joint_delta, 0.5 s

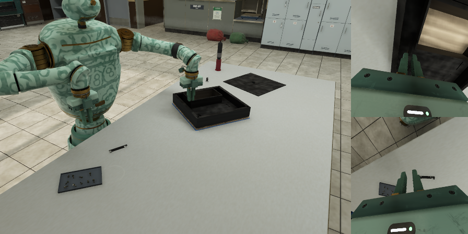R joints 105 53 -94 132 123 -106 112, 400 -198 887, 0 0 -100, 0 100 0, 16. L joints 77 55 -63 99 118 -121 -124, 526 324 850, 0 0 -100, 42 91 0, 10. Torso joints 225. Base. Camera 1258 -586 1407, -59 64 -50, 73 68 0

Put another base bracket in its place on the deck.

L535504493504544468524500 B500500500
